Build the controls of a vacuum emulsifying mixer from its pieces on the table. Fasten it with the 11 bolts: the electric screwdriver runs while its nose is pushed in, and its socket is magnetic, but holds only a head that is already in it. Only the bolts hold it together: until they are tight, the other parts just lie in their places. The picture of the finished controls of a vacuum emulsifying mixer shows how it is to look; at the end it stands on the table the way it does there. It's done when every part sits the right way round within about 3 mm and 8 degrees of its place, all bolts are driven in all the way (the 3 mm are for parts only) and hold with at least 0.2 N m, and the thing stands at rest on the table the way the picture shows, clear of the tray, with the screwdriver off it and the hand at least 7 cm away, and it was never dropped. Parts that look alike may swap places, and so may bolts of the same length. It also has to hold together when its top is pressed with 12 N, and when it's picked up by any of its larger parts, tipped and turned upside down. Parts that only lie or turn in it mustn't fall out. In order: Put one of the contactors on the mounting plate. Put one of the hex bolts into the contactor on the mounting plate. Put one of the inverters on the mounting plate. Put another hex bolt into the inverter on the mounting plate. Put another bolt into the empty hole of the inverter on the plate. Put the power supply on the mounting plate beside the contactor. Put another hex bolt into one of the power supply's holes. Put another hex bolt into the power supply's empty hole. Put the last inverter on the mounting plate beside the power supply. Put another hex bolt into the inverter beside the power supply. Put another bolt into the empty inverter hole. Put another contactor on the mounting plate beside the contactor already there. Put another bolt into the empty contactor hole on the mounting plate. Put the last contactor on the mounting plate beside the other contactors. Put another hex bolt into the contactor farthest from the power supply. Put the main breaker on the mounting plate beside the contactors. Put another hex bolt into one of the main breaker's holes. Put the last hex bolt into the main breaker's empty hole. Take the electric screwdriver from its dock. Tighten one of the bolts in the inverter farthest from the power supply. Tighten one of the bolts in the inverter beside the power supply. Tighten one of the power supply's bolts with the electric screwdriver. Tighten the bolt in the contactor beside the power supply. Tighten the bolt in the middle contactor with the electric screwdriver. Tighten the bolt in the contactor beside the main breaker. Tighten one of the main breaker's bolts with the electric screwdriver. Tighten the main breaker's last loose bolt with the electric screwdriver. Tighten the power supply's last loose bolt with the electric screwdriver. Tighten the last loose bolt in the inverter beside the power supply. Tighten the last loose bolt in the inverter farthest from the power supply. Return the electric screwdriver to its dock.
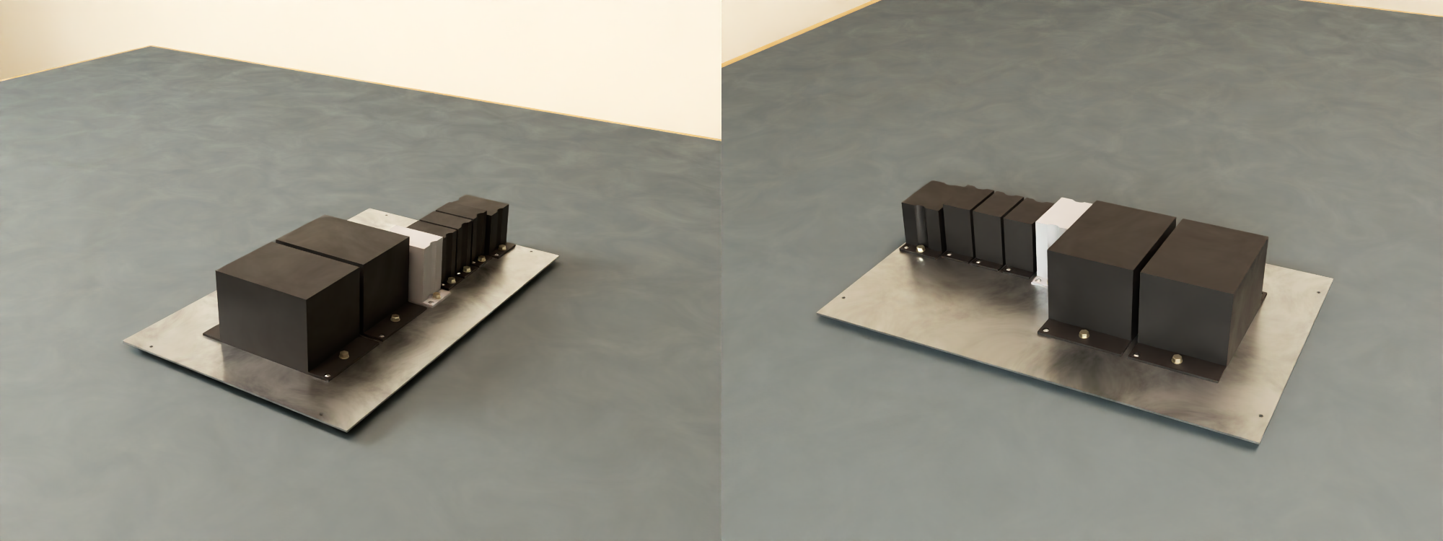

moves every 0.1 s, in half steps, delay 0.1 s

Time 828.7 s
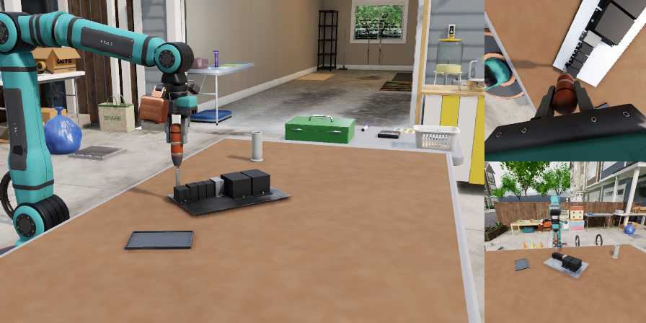C514 R453577603499600500594501467035

hold
R500498500
R500498500
hold
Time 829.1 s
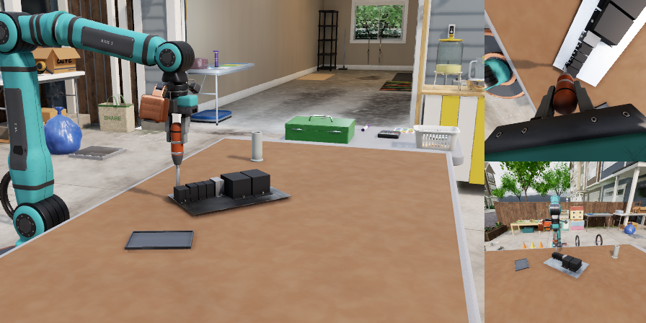C514 R453576603499600500594502467035

R498500501
R498502501
hold
R498500501
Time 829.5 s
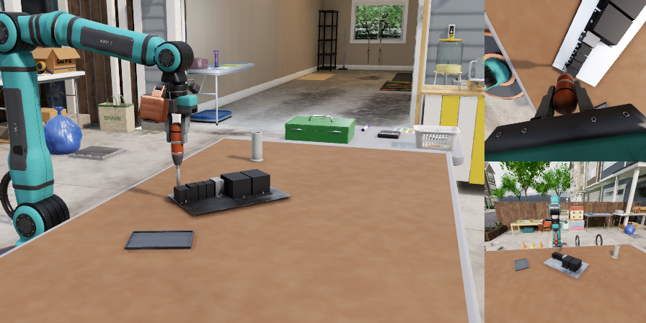C514 R453576603500600500594501467035

R498502501
hold
R498502501
R498502501
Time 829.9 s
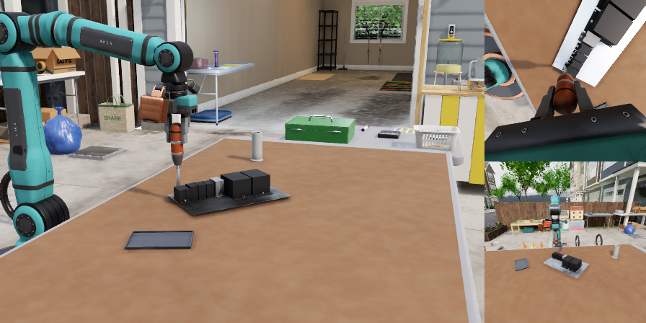C514 R453577603500600500594500467035

hold
hold
hold
R498502501
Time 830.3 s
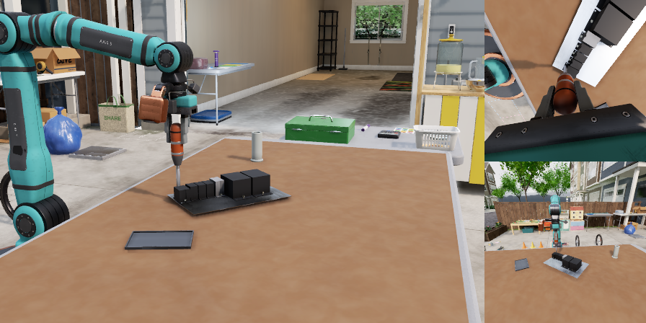C514 R453577603500600500594500467035

R498504501
hold
R498504501
R498504501
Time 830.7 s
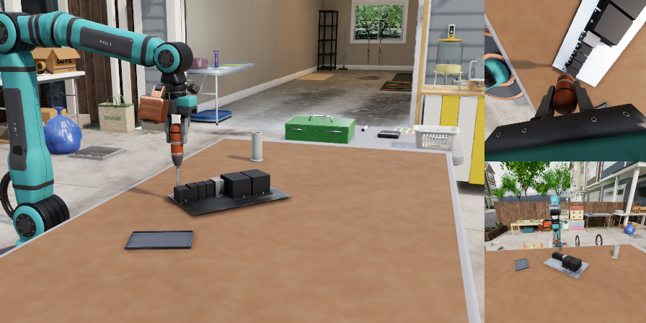C514 R453577603500600500594500467035

R498506501
hold
hold
R498504501
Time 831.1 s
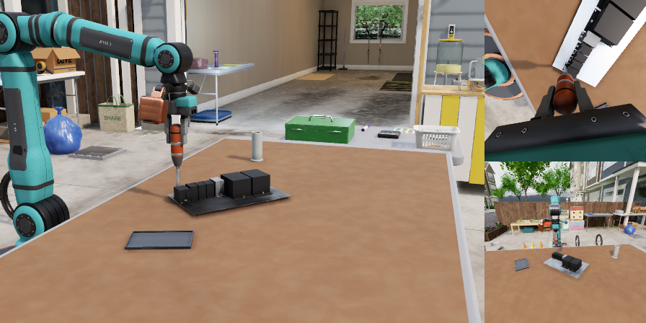C514 R453577603500600500594500467035

hold
hold
R497506499
hold
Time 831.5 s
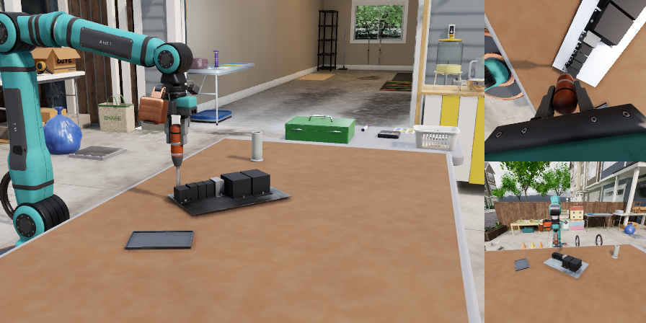C514 R453577603500600500594500467035

hold
R498504501
hold
hold
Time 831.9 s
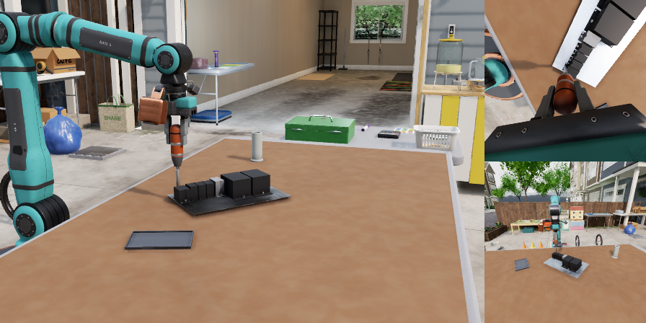C514 R453578603500600500594500467035

R498506501
hold
hold
hold
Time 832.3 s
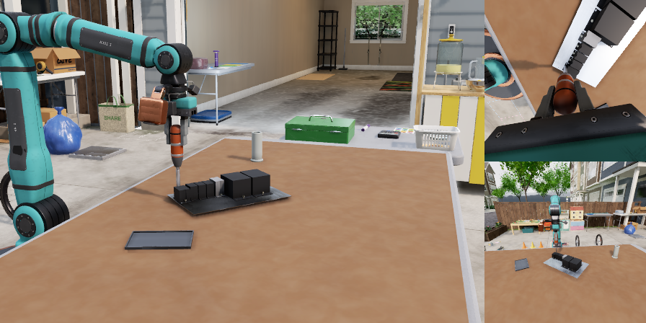C514 R453578603500600500594500467035

hold
hold
R498506501
hold
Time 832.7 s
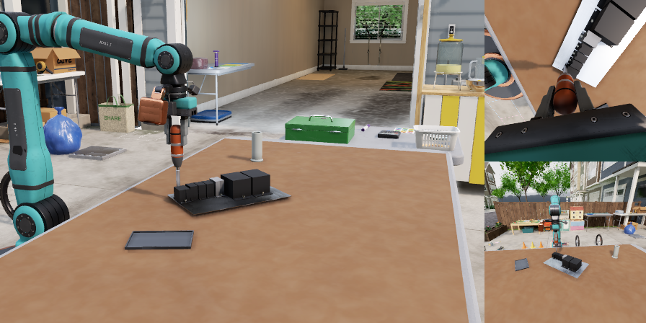C514 R453578603500600500594500467035

hold
hold
hold
hold
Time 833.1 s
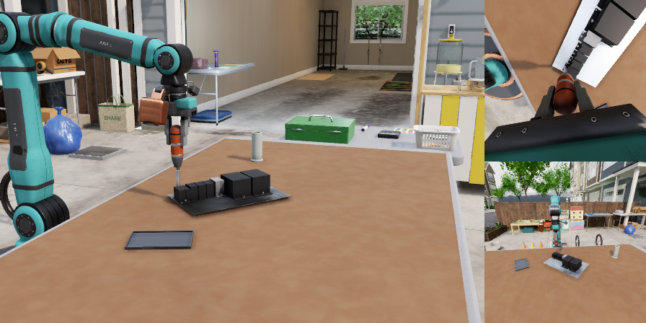C514 R453578603500600500595500468035

hold
hold
hold
hold
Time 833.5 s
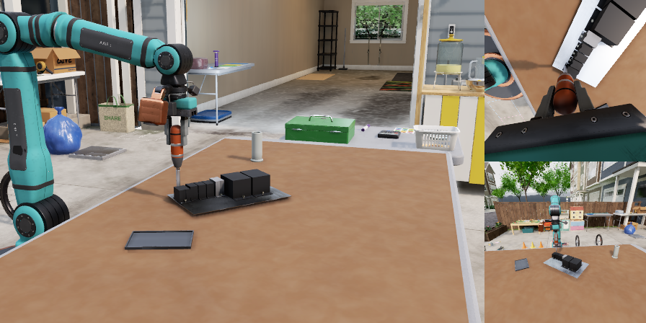C514 R453578603500600500594500467035

hold
R498502501
R498494501
R496482502
R486474504500502500500
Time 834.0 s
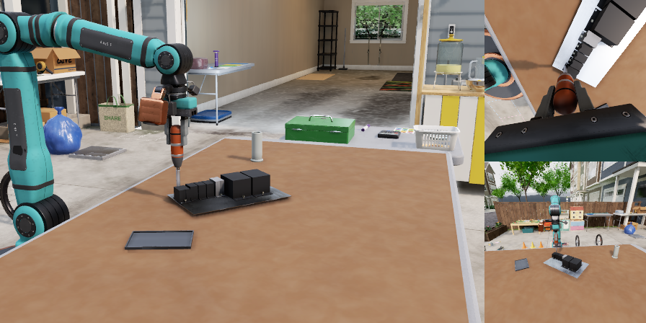C514 R453577603500600500594500467035

R475468507500506500500
R467470504500514500500
R467484495500522500500
R472492486500528500500
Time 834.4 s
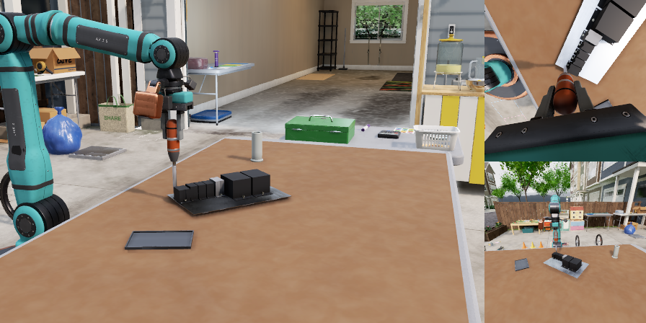C514 R449573604500600500592500462035

R478496479500530500500
R485498476500530500500
R492498473500530500500
R501496473500530500500
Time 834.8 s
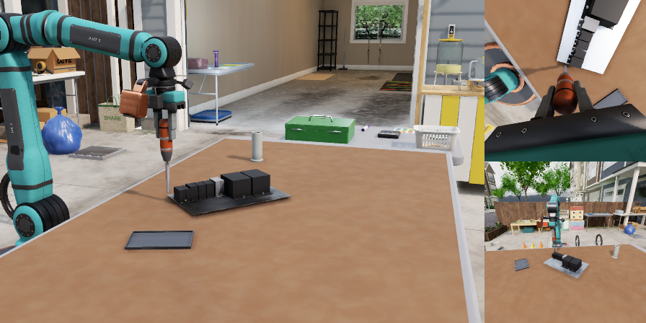C514 R445573599500600500582500443035

R506494473500530500500
R508494474500528500500
R508494474498528501500
R511496475498530501500
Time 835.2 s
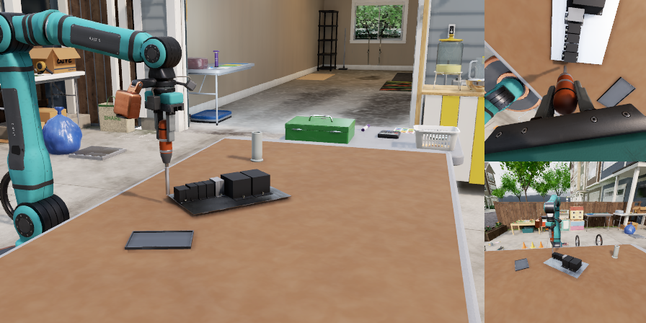C514 R447573594500600500570500429035

R516496476500530500500
R518496477500530500500
R519496479500530500500
R521494482500530500500
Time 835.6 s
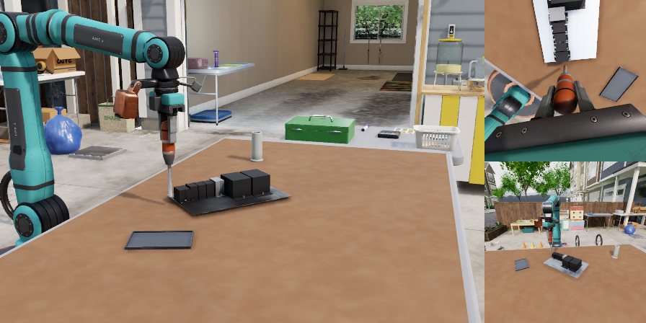C514 R450573590500600500557500418035

R523496488499530498500
R525496491499528498500
R524496496500528500500
R524494500500526500500
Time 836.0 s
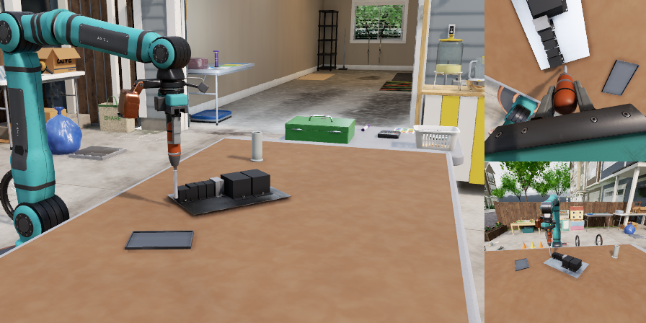C514 R455573588500600500539500408035

R524496505500524500500
R524498509500518500500
R522498510500514500500
R515498509
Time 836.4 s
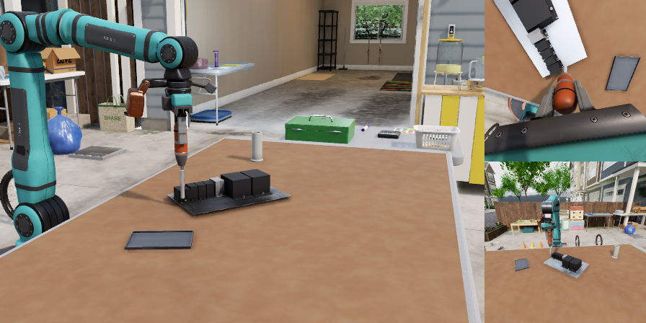C514 R459573589500600500527500404035

R507496506
hold
hold
hold
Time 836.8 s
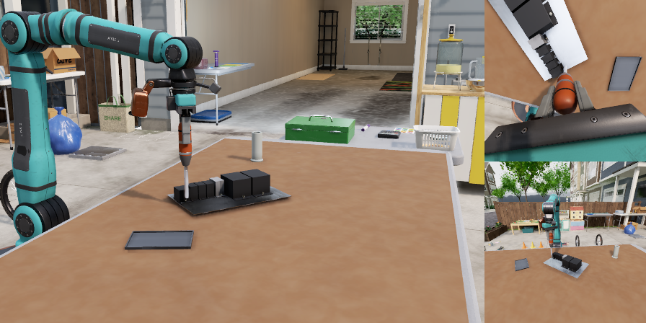C514 R460573589500600500526500403035

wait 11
R496498506
R493500514
R490502517
R491504515
R493506510
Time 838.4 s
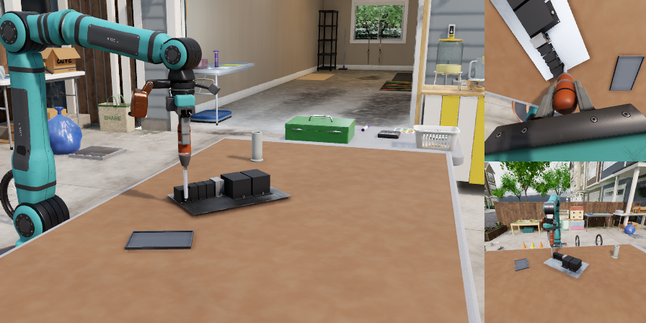C514 R459574591500600500526500403035

R496506506
R497504503
R499502503
hold
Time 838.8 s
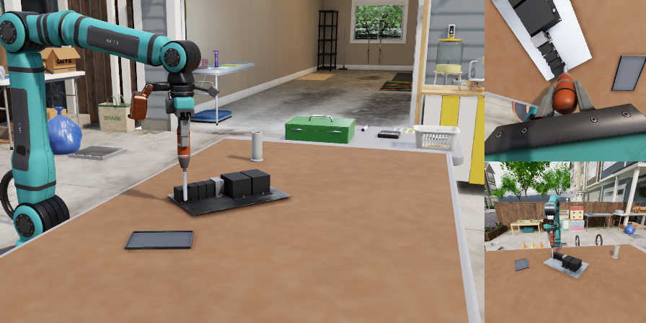C514 R459576592500600500526500403035

R500500500
R500502500
hold
R498504501
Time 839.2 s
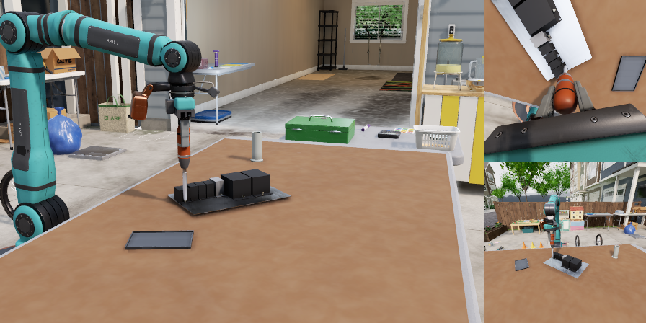C514 R459576592499600500526500403035

hold
R498504501
hold
hold
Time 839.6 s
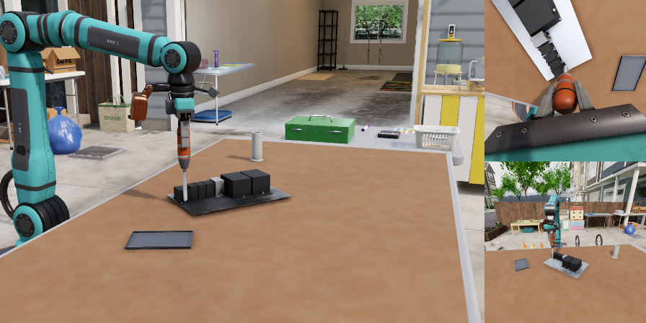C514 R459576592500600500526500403035

hold
R499502503
hold
R498504501
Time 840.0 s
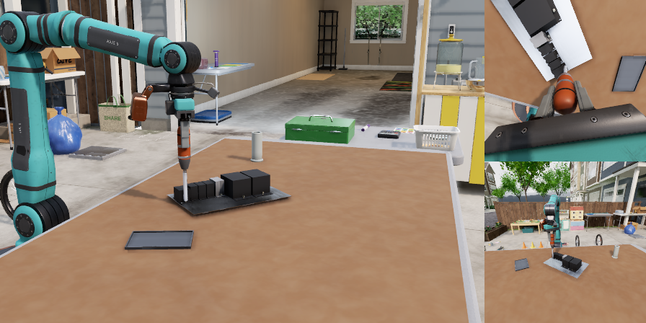C514 R459577592500600500526500403035

hold
hold
R498504501
hold
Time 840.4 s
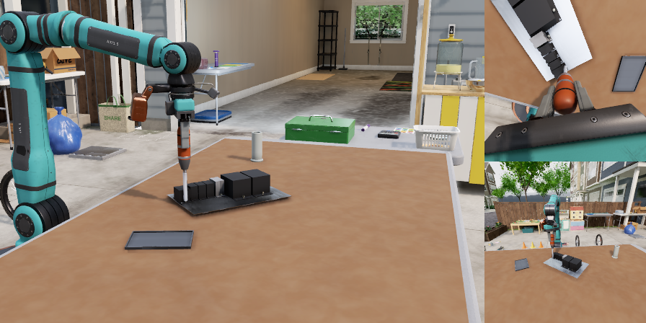C514 R459577592500600500526500403035

R498506501
hold
hold
hold
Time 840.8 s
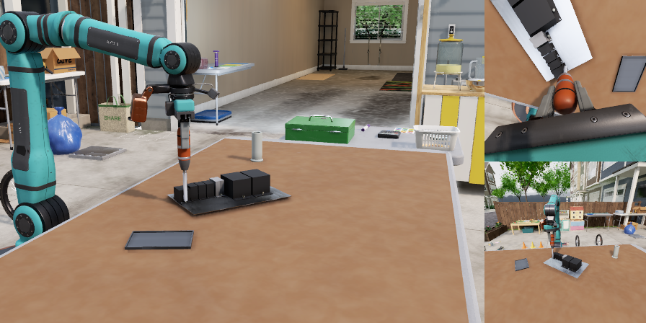C514 R459577592500600500526500403035

hold
R498504501
hold
R498506501
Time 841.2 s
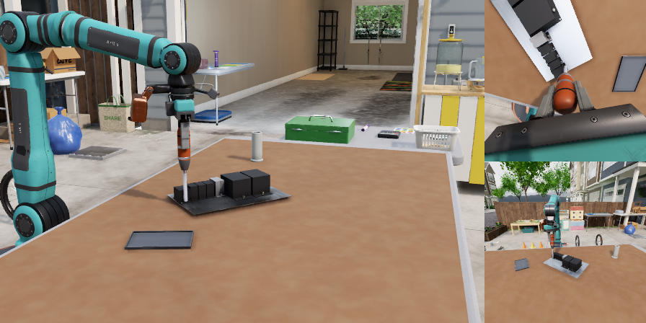C514 R459577592500600500526500403035

hold
hold
hold
hold
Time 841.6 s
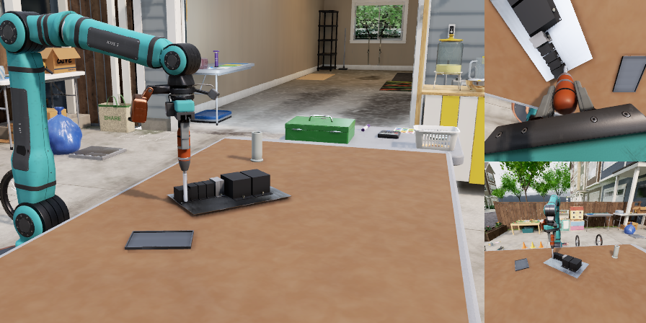C514 R459578592500600500526500403035

hold
hold
R498504501
hold
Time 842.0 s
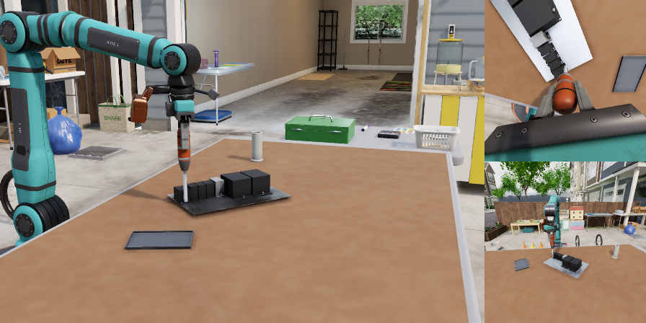C514 R459578592500600500526500403035

hold
R498504501
hold
R496504502
